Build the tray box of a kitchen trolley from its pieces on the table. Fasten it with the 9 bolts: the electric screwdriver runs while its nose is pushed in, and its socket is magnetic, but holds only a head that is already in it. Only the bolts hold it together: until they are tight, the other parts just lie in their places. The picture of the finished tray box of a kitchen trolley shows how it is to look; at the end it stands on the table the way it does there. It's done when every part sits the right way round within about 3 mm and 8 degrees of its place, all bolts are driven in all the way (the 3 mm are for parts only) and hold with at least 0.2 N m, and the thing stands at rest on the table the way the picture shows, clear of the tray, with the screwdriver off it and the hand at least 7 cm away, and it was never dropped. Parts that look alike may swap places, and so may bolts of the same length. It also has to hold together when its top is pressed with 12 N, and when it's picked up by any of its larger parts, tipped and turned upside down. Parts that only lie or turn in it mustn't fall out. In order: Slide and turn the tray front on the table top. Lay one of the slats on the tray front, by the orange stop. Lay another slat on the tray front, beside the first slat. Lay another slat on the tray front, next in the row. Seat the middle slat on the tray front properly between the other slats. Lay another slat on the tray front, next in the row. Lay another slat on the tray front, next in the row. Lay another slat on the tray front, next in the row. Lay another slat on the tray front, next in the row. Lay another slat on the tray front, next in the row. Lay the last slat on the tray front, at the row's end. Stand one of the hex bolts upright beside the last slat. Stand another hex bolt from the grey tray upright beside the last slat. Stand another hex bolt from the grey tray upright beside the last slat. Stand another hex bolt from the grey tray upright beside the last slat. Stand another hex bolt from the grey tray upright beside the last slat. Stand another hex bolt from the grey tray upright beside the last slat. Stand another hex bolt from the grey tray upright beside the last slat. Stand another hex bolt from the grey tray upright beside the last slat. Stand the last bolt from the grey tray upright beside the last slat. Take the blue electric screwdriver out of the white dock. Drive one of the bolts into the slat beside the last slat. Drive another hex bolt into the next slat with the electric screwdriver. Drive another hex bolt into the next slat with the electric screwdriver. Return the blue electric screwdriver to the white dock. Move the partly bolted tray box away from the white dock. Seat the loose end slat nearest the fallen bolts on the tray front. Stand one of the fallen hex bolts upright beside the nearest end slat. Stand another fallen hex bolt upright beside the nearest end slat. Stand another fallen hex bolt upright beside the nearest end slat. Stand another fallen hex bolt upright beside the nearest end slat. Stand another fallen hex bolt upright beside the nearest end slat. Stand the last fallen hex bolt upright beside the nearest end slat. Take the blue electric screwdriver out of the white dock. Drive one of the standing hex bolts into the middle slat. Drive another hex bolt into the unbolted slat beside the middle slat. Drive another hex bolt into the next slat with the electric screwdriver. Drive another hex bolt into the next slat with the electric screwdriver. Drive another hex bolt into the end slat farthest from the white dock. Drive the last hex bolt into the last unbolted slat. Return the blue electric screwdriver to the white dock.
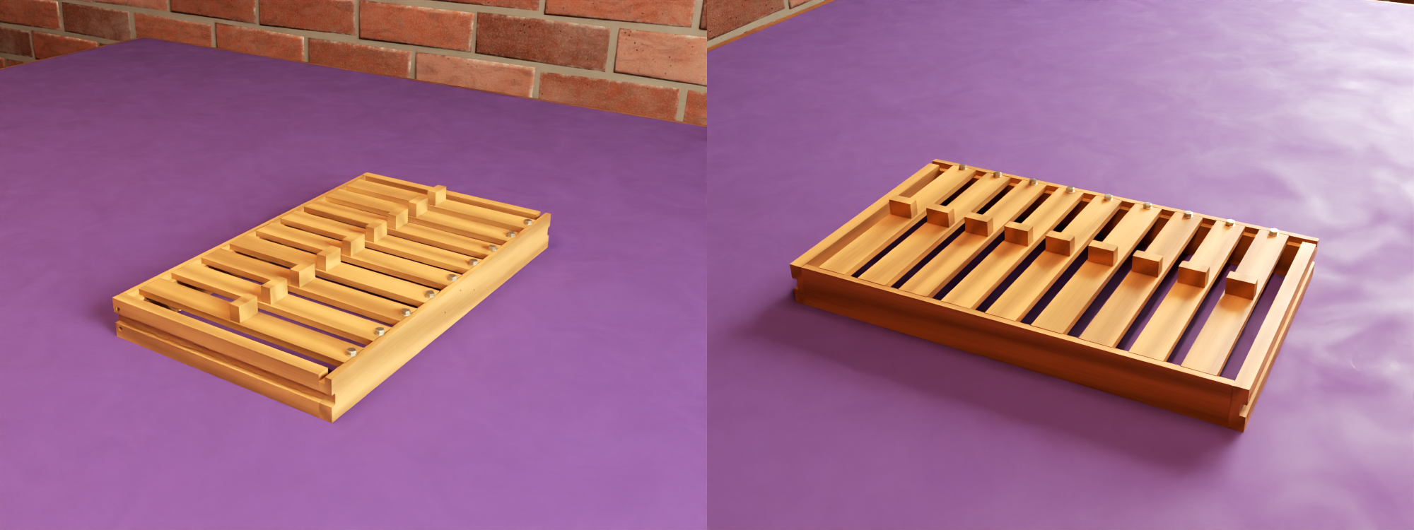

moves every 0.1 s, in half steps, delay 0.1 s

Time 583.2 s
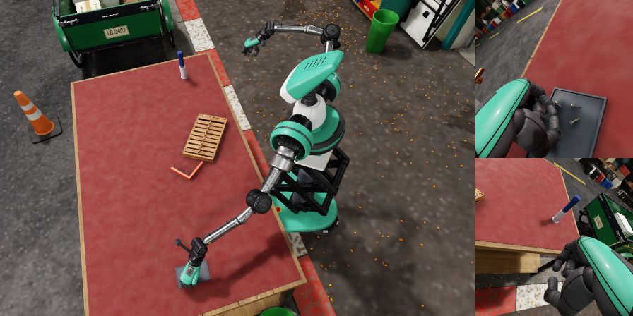C555 R516829659500600500402500521002t518534606i518559608m506543574r490540566l479539559e623783643 L441895350499600497545503589000t518462606i519448608m507457571r490459563l479460557e521842424

L499480498
L499472498
L500458500
L500442500
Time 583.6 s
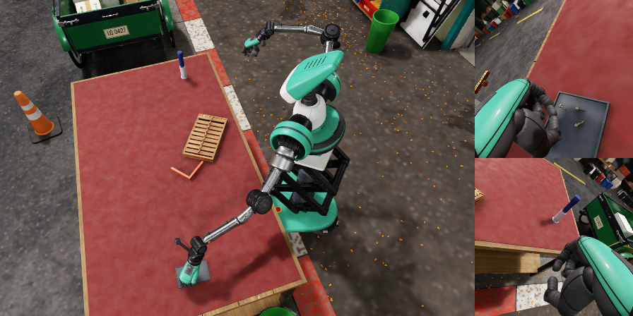C555 R516830659500600500402500521002t518534606i518559608m506543574r490540566l479539559e623783643 L440890350499600497545503589000t518462606i519448608m507457571r490459563l479460557e522841423

L501432502
L501430502
L500440500
L500460500
